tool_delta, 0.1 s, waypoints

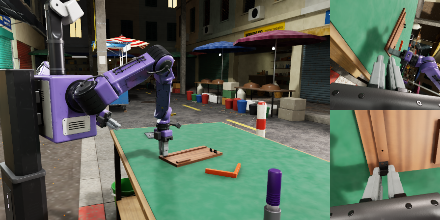R -8 407 1223, 2 100 1, 61 0 -79, 16. L -272 312 1402, 85 45 -27, 43 -89 -14, 10. Base. Camera 1203, 0 15 99, 100 0 0

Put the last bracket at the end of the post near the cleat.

R499501503501498502484 L501500501500500500501 B500500500
